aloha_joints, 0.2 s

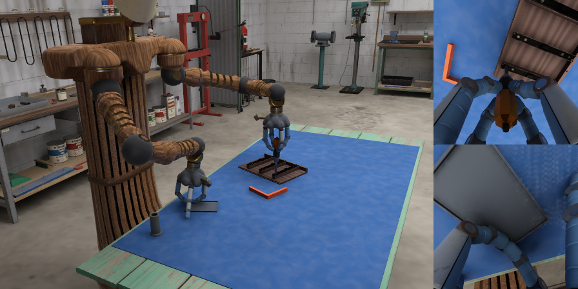R joints 38 76 -121 129 67 -80 -112, 384 -101 4, -13 -8 -99, -86 -48 15, 0, tips 0 -7 162, 132 0 169, 0 8 162, -134 0 166. L joints 63 75 -88 111 77 -95 2, 633 324 176, 2 -3 -100, -71 71 -4, 24, tips 0 21 179, 20 -1 178, -3 -23 179, -22 1 178. Torso joints 312. Base. Camera 1338 -1448 866, -48 81 -33, 87 50 -3
[1.092, 1.314, -1.533, 1.942, 1.342, -1.660, 0.044, 0.12, 0.000, 0.021, 0.179, 0.020, -0.001, 0.178, -0.003, -0.023, 0.179, -0.022, 0.001, 0.178, 0.662, 1.330, -2.108, 2.253, 1.169, -1.394, -1.959, 0.00, 0.000, -0.007, 0.162, 0.132, 0.000, 0.169, 0.000, 0.008, 0.162, -0.134, 0.000, 0.166, 0.312, 0.000, 0.000, 0.000]

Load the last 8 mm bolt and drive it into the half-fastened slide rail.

[1.094, 1.308, -1.538, 1.939, 1.338, -1.655, 0.034, 0.05, 0.002, -0.006, 0.162, -0.006, 0.003, 0.161, 0.001, 0.016, 0.152, 0.008, -0.002, 0.159, 0.665, 1.328, -2.111, 2.251, 1.169, -1.389, -1.964, 0.00, 0.000, -0.004, 0.160, 0.131, 0.000, 0.169, 0.000, 0.003, 0.159, -0.127, 0.000, 0.171, 0.311, 0.000, 0.000, 0.000]
